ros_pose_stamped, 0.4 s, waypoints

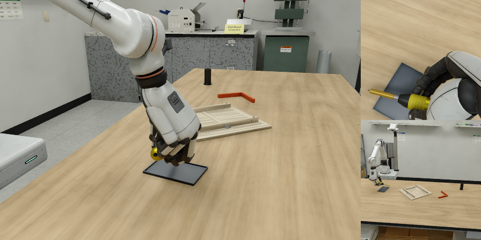R 620 95 844, -42 30 -86, 88 -9 -46, 24, tips 21 44 176, 34 91 178, 9 89 178, -15 61 79, -31 59 72. Base. Camera 858 -542 1167, -28 90 -34, 96 29 -1
pose: {position: {x: 0.6203, y: 0.0955, z: 0.8440}, orientation: {x: -0.736, y: -0.621, z: 0.066, w: 0.260}}
gripper: {position: 0.0241}
thumb: {thumb_x: 0.0214, thumb_y: 0.0442, thumb_z: 0.1763}
index: {index_x: 0.0339, index_y: 0.0905, index_z: 0.1779}
middle: {middle_x: 0.0088, middle_y: 0.0887, middle_z: 0.1783}
ring: {ring_x: -0.0145, ring_y: 0.0614, ring_z: 0.0794}
little: {little_x: -0.0313, little_y: 0.0588, little_z: 0.0725}
base: {forward: 0.0000, left: 0.0000, turn_left: 0.000}

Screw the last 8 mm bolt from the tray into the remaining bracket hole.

pose: {position: {x: 0.6350, y: 0.1467, z: 0.8549}, orientation: {x: -0.813, y: -0.432, z: 0.010, w: 0.389}}
gripper: {position: 0.0092}
thumb: {thumb_x: 0.0254, thumb_y: 0.0787, thumb_z: 0.1635}
index: {index_x: 0.0312, index_y: 0.0730, index_z: 0.1724}
middle: {middle_x: 0.0079, middle_y: 0.0708, middle_z: 0.1704}
ring: {ring_x: -0.0147, ring_y: 0.0617, ring_z: 0.0788}
little: {little_x: -0.0307, little_y: 0.0589, little_z: 0.0727}
